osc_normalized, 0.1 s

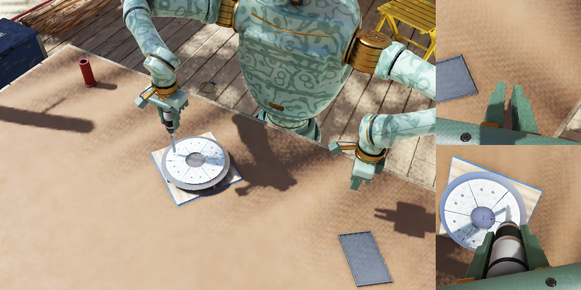R 544 -184 186, 0 1 -100, 1 -100 -1, 33. L 433 350 122, 0 1 -100, -99 -15 0, 10. Base. Camera 1157 340 976, -57 -34 -75, -51 86 0

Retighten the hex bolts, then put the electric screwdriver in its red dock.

[0.000, 0.000, -0.014, 0.000, 0.000, 0.000, 0.59, 0.000, 0.000, 0.000, 0.000, 0.000, 0.000, 0.81, 0.000, 0.000, 0.000]
